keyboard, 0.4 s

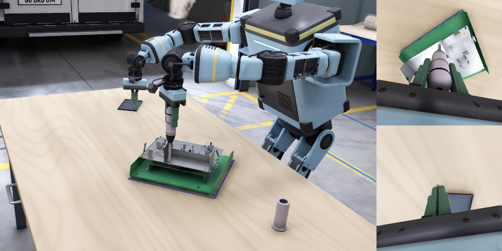R -220 737 1980, -1 99 -11, -99 -3 -17, 2. L -23 558 1348, 1 100 0, -46 0 89, 36. Base. Camera 1546, 2 39 92, 100 -6 0

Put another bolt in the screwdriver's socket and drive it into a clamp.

R> d50 r23 s78 k11 e4 l1 x2 L> x36
